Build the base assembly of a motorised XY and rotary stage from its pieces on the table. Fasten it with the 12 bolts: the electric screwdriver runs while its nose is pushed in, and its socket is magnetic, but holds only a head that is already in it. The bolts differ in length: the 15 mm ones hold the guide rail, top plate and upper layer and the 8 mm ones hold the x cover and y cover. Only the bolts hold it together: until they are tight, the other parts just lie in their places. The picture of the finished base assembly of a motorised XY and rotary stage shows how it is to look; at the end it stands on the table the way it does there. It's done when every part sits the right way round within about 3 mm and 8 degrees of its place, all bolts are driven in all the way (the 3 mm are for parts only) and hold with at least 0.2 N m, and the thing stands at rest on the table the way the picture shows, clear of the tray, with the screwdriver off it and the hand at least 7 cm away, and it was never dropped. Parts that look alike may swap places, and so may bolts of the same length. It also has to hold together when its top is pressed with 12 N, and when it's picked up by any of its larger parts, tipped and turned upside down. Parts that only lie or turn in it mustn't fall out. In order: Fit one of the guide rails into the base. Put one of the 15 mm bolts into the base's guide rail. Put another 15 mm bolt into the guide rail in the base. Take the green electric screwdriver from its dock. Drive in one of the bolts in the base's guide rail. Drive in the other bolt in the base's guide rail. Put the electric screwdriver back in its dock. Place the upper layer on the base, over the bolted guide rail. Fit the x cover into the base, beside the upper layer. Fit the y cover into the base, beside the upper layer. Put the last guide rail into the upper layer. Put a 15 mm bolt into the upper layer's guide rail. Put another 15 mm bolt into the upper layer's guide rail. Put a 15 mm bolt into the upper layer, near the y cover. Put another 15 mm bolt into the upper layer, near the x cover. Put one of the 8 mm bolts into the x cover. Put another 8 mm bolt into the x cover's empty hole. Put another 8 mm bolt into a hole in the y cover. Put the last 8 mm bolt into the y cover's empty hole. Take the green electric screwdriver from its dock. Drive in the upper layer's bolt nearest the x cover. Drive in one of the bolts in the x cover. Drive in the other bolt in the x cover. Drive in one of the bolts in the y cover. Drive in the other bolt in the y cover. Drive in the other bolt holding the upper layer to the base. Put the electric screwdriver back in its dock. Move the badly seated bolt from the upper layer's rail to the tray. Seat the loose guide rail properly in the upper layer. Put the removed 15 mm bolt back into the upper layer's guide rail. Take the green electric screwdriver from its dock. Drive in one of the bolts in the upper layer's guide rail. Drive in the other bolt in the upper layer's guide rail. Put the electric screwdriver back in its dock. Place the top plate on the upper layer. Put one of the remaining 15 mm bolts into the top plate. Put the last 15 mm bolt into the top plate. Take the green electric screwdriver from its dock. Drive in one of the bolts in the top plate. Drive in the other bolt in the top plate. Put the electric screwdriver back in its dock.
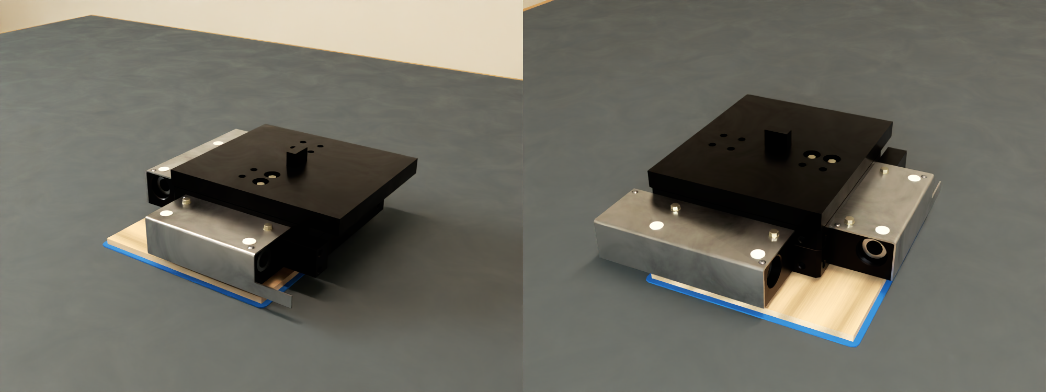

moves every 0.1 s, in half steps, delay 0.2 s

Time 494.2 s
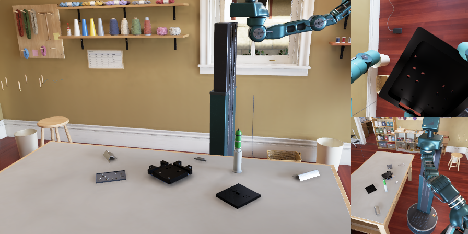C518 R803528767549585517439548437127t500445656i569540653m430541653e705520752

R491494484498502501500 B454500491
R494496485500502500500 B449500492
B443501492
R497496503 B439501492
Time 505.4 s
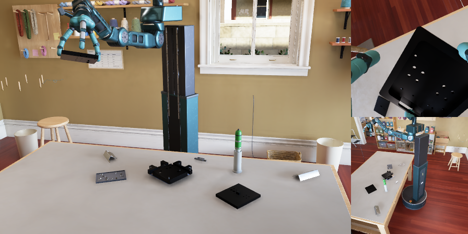C518 R412532557498585447463548579126t500445656i568539653m430540653e430527652

hold
hold
hold
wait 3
R505504506500498500500
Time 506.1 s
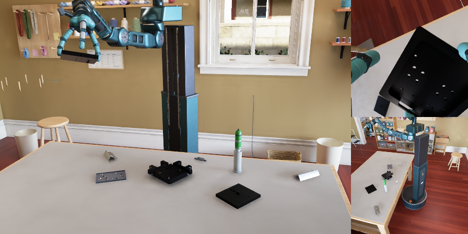C518 R412532557498585447463548579126t500445656i568539653m430540653e430527652

R516518515501492501500
R530538524503484503500
R544556530504476504500
R554568538506470503500
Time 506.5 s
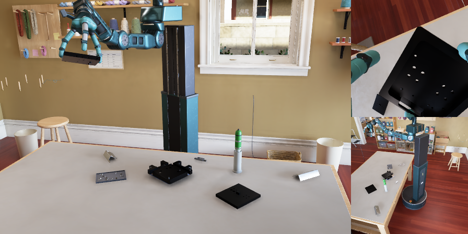C518 R414535559499585447459548578126t500445656i568539653m430540653e430530652

R559574543507468505500
R560576545507466505500
R563576545508466503500
R563576545508466503500
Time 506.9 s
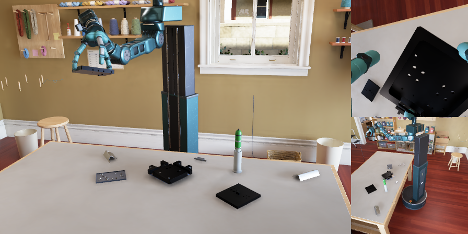C518 R425549566507587451443544569126t500445656i568539653m430540653e431548652

R563576542507466505500
R562576541507466505500
R561576542508466503500
R559576543508466503500
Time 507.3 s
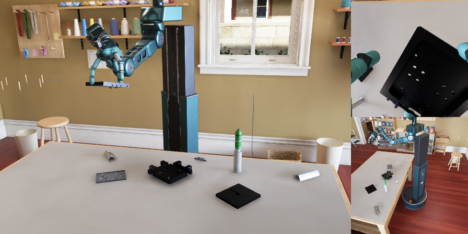C518 R438565575515589457427539556126t500445656i568539653m430540653e435563655

R562578544507466505500
R563576542507466505500
R563574542507466505500
R561574542507468505500
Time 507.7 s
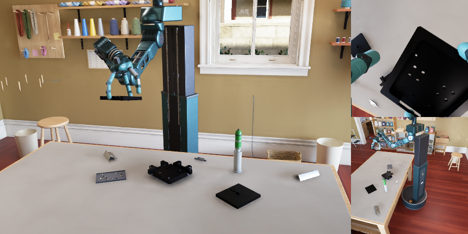C518 R450581584522591465414535538126t500445656i568539653m430540653e440575658

R561576542507468505500
R561576542507468505500
R561576542507466505500
R561576542507466505500
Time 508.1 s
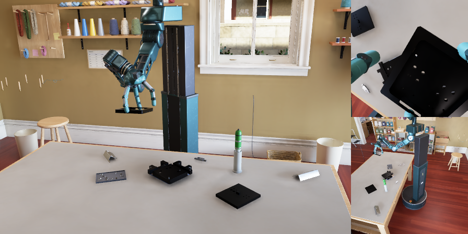C518 R463597592526593475407531519126t500445656i568539653m430540653e447585662

R562576541506468503500
R565576538506470503500
R567578534503472503500
R567576531503472503500
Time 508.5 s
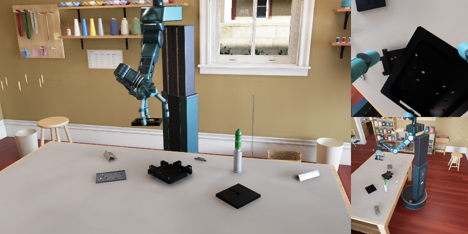C518 R476614601528595485404528498126t500445656i568539653m430540653e454593667

R568578533503472503500
R567576534504470504500
R565576535503470506500
R562576538503470506500
